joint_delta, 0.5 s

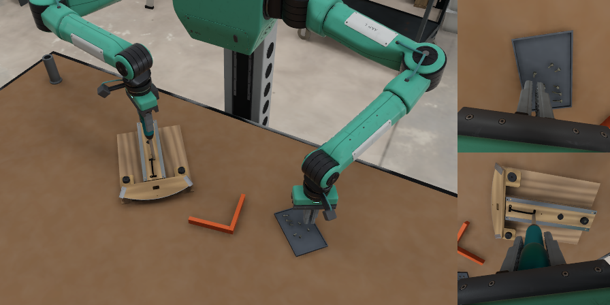R joints 91 19 -90 99 -89 90 -71, 544 -1 205, -1 0 -100, -50 -87 1, 34. L joints 83 74 -105 99 -95 69 55, 520 501 43, 1 0 -100, 49 -87 0, 7. Torso joints 609. Base. Camera 1224 630 1034, -60 -33 -73, -47 88 0

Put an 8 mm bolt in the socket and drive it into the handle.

R498503500501498497498467 L500500500500500500500502 B500500500
